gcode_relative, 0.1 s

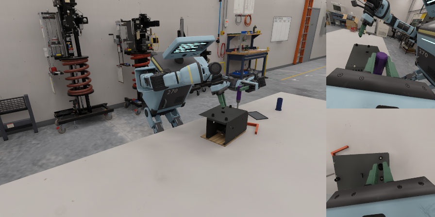R 639 -75 242, 30 11 -95, 34 -94 0, 15. L 520 211 260, -9 -99 -8, -100 9 0, 27. Base. Camera 1352 -924 624, -79 50 -35, 54 84 -4

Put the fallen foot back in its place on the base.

T1 G91 G1 X-0.1 Y19.2 Z0.9 A1.3 B-2.6 C5.5 S12.0
T2 G91 G1 X0.1 Y0.0 Z-0.6 A0.0 B0.0 C0.0 S0.5
